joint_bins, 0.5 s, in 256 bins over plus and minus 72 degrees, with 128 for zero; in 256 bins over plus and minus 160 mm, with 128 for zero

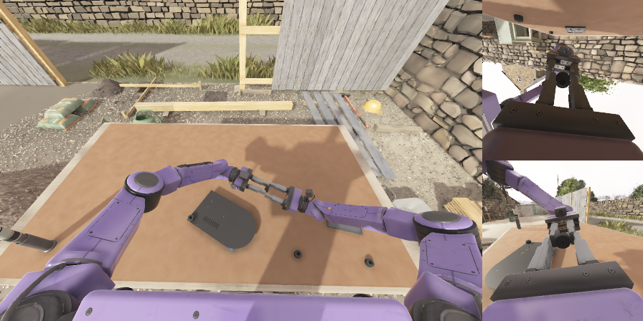R joints 64 52 62 89 65 -67 25, 478 -113 149, 35 93 14, 92 -37 14, 44. L joints 72 10 63 51 33 -79 -110, 488 -88 153, -36 -92 -14, 92 -38 14, 27. Torso joints 818. Base. Camera 127 2 769, 64 1 -77, 2 -100 0

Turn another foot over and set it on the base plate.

129 132 125 126 122 119 132 118 132 133 126 130 125 123 128 49 128 128 128 128
